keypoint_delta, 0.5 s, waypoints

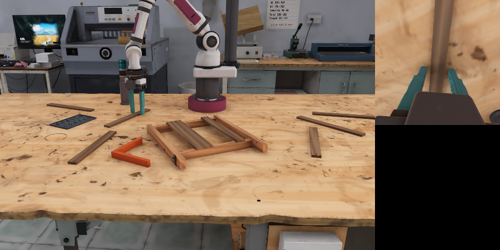R -211 368 1247, 1 100 0, -87 0 50, 40. Camera 384, 0 33 94, 100 1 0

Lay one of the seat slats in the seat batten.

R500500500489500506510500493
